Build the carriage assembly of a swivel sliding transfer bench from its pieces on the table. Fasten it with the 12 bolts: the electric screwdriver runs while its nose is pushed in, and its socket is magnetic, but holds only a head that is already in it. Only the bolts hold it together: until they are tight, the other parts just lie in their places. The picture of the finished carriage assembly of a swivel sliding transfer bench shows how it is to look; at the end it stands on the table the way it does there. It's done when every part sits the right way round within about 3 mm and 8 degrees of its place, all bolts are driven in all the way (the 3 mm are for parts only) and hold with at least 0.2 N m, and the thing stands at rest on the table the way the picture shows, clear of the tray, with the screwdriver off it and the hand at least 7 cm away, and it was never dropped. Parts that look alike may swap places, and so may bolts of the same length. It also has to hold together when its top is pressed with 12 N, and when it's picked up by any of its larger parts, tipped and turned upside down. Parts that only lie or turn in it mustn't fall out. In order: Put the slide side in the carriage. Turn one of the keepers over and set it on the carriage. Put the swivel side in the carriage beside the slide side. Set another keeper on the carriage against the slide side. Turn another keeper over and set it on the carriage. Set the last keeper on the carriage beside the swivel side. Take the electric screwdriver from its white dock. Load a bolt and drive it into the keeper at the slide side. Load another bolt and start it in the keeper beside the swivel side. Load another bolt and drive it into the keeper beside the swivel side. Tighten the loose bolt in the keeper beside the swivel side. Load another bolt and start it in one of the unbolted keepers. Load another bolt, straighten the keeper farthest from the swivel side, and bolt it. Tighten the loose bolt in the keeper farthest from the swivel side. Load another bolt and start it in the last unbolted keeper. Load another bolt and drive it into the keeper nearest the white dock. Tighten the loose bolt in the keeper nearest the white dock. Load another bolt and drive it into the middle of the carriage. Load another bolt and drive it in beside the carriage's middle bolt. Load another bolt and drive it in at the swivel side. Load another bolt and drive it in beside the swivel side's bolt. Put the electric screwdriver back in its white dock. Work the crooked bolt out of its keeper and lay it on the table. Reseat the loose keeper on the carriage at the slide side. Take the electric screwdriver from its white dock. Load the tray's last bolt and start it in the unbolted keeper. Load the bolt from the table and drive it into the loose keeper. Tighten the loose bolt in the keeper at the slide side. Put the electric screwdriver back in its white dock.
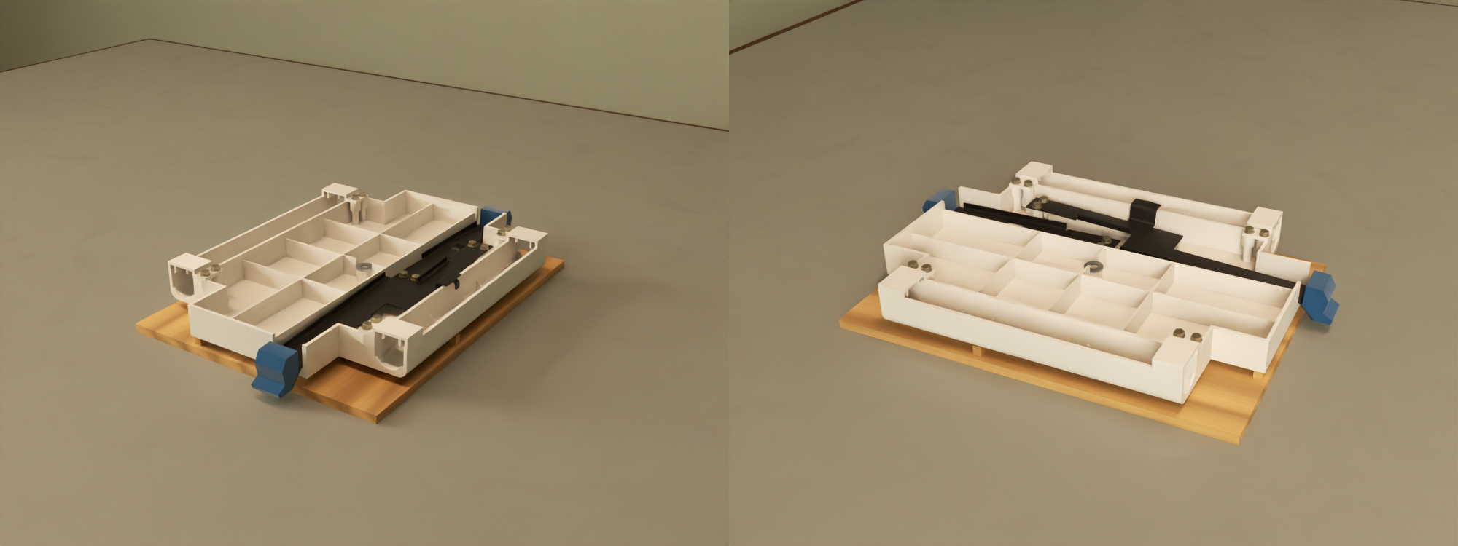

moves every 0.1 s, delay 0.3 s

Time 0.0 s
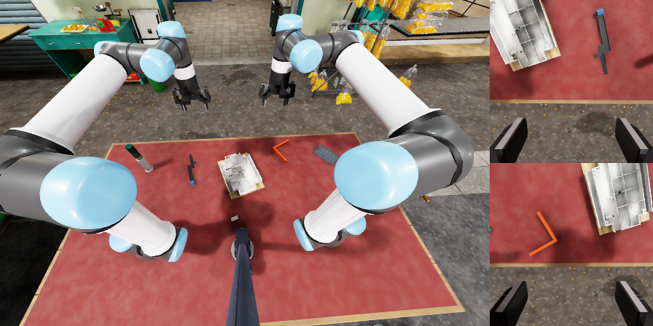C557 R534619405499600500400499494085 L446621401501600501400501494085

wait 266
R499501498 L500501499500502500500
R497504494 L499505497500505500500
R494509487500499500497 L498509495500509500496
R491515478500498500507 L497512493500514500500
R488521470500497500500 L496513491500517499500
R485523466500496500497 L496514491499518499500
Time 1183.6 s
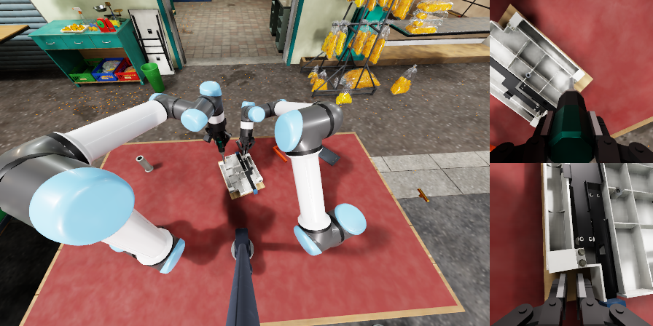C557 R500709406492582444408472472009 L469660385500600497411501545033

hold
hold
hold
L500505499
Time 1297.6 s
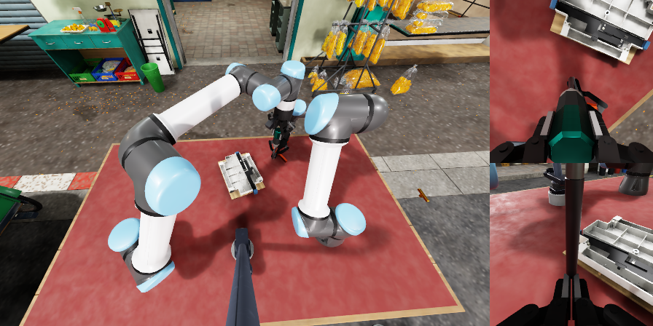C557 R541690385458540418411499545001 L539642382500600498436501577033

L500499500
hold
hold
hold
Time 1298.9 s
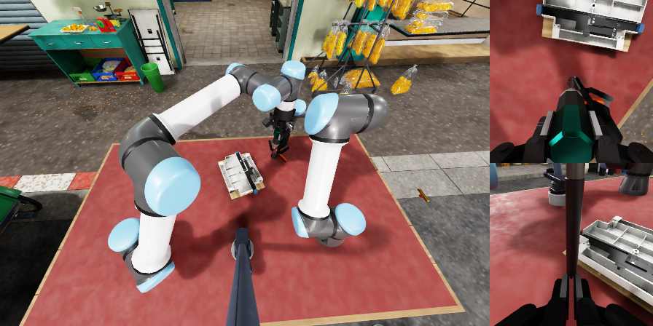C557 R541690385458540418411499545019 L539642382499600499448501585033

L500496499
L499491498
R501500503 L497487493
R503500507 L494487487
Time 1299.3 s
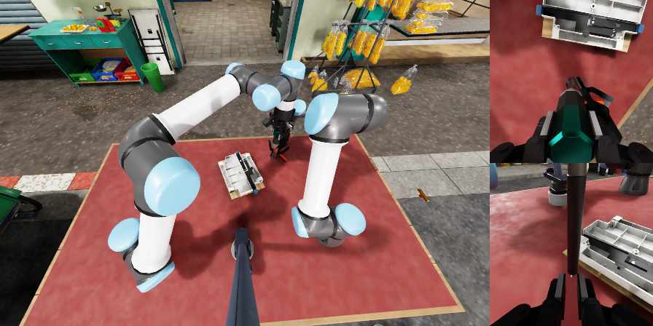C557 R541690385458540418411499545012 L539642382499600499448501585033

R503500507 L494490487
hold
hold
R500500500
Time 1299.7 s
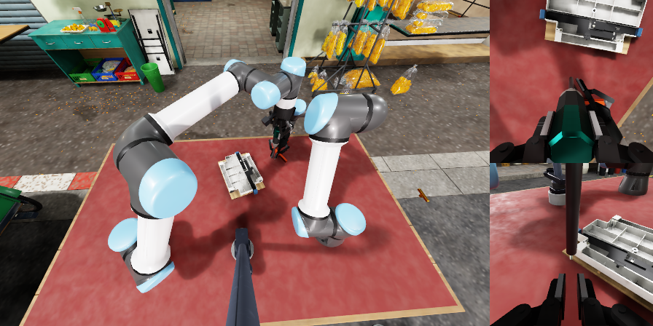C557 R542690387458540418411499545012 L537637378499600499448501585033

hold
hold
hold
hold
hold
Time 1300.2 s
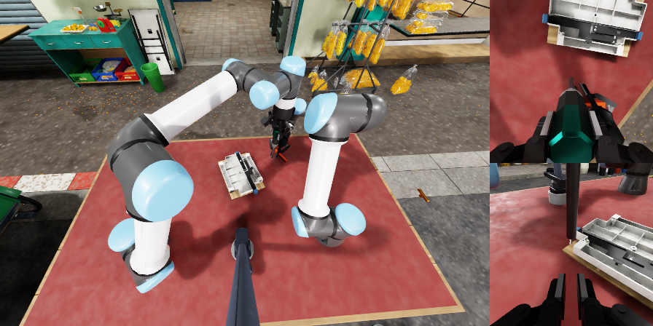C557 R542690387458540418411499545012 L536637377499600499448501585033

hold
hold
hold
hold
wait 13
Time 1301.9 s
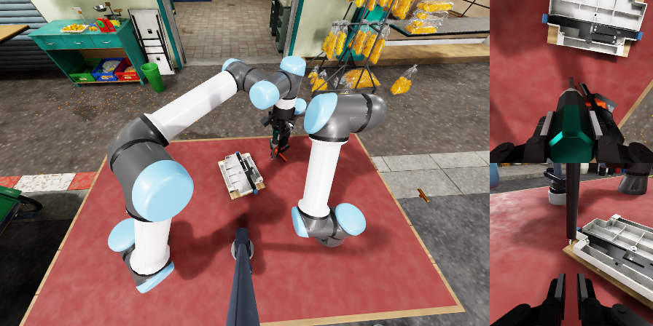C557 R542690387458540418411499545012 L536637377499600499448501585033

hold
hold
hold
hold
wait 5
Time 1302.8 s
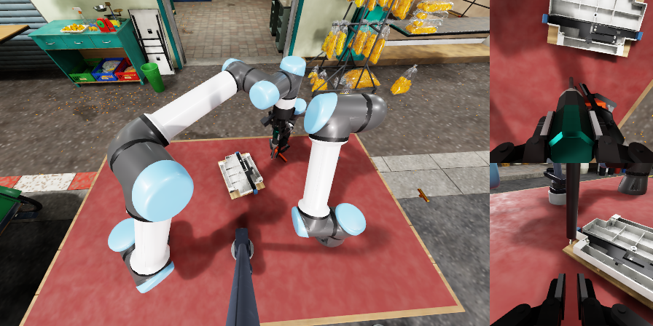C557 R542690387458540418411499545012 L536637377499600499448501585033

hold
hold
hold
hold
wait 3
